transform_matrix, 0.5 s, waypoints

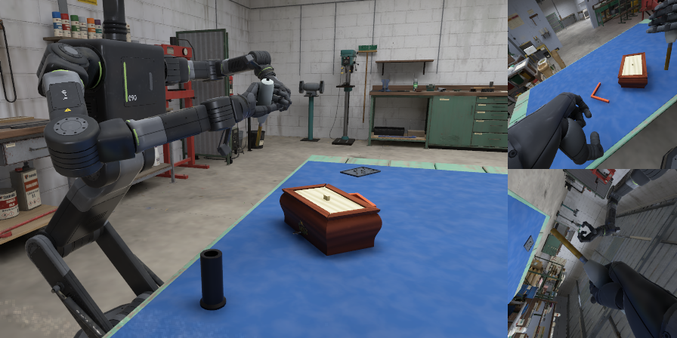R 519 17 323, 80 60 -5, -56 78 28, 0, tips 18 64 116, 20 79 125, 4 44 122, -12 60 120, -28 86 110. L 395 333 275, -4 -25 -97, -98 18 0, 16, tips 17 -25 107, 17 -69 107, 6 -43 74, -10 -40 66, -22 -39 59. Base. Camera 815 -966 401, -35 91 -24, 93 36 -1
right matrix: -0.210 -0.562 0.800 0.519 0.194 0.778 0.597 0.017 -0.958 0.281 -0.054 0.323; gripper: 0.000; thumb: 0.018 0.064 0.116; index: 0.020 0.079 0.125; middle: 0.004 0.044 0.122; ring: -0.012 0.060 0.120; little: -0.028 0.086 0.110
left matrix: -0.172 -0.984 -0.045 0.395 -0.952 0.178 -0.249 0.333 0.253 0.000 -0.967 0.275; gripper: 0.016; thumb: 0.017 -0.025 0.107; index: 0.017 -0.069 0.107; middle: 0.006 -0.043 0.074; ring: -0.010 -0.040 0.066; little: -0.022 -0.039 0.059
base: 0.000 0.000 0.000

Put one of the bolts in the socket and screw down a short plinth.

right matrix: -0.217 -0.560 0.800 0.517 0.188 0.780 0.597 0.015 -0.958 0.280 -0.064 0.325; thumb: 0.020 0.088 0.100; index: 0.020 0.074 0.126; middle: 0.006 0.034 0.117; little: -0.027 0.086 0.110
left matrix: -0.172 -0.984 -0.043 0.393 -0.953 0.178 -0.247 0.332 0.251 -0.001 -0.968 0.277; middle: 0.006 -0.044 0.074; little: -0.021 -0.040 0.059
base: 0.030 0.040 0.000
